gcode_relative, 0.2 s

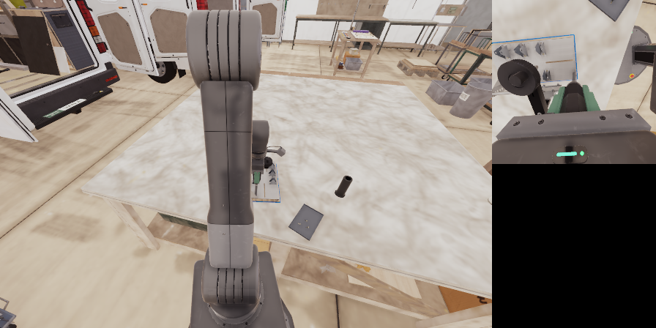R 441 -127 161, 0 -1 -100, -98 18 0, 32. Base. Camera -87 -11 736, 73 -10 -68, -13 -99 0

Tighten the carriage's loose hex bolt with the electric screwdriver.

G91 G1 X0.1 Y-0.9 Z-0.1 A0.0 B0.0 C0.0 S0.0
